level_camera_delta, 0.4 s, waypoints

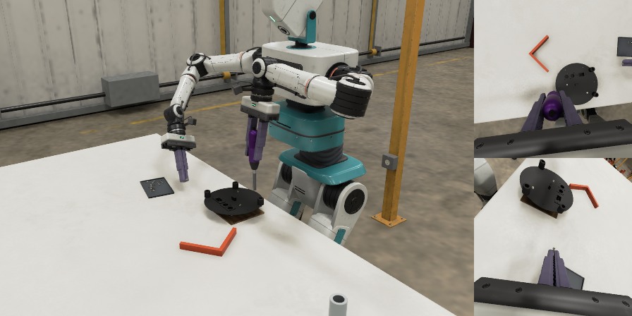R -206 701 1531, 17 78 -61, -71 -33 -62, 2. L 42 514 1292, -14 99 -10, -56 0 83, 33. Base. Camera 751, -1 38 93, 100 2 0

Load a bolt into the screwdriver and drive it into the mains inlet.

R563487489463522462498 L452499570500500501490 B500500500
